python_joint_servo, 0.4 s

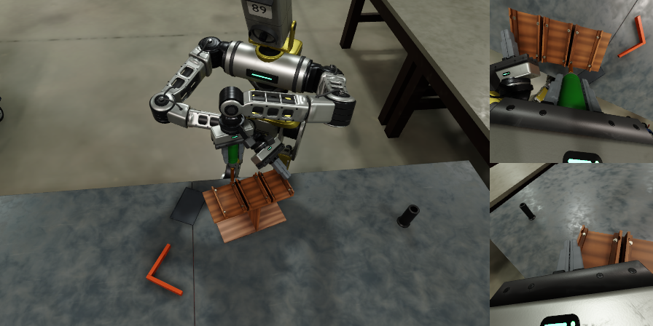R joints 80 13 -95 113 -143 41 51, 361 185 980, 28 81 -52, 94 -33 0, 0. L joints 114 15 -93 81 -70 98 109, 452 28 1105, 4 3 -100, 67 -75 0, 33. Torso joints 402. Base. Camera 1042 269 1880, -59 -20 -78, -36 93 3
right.servo_j([1.404, 0.222, -1.655, 1.980, -2.499, 0.709, 0.894])
right.gripper.move(0.000)
left.servo_j([1.986, 0.255, -1.620, 1.421, -1.230, 1.703, 1.902])
left.gripper.move(0.033)
torso.move(0.402)
base.move(0.000, 0.000, 0.000)

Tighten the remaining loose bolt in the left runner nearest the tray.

right.servo_j([1.405, 0.217, -1.665, 1.972, -2.486, 0.713, 0.891])
right.gripper.move(0.005)
left.servo_j([2.013, 0.234, -1.601, 1.392, -1.207, 1.733, 1.904])
left.gripper.move(0.000)
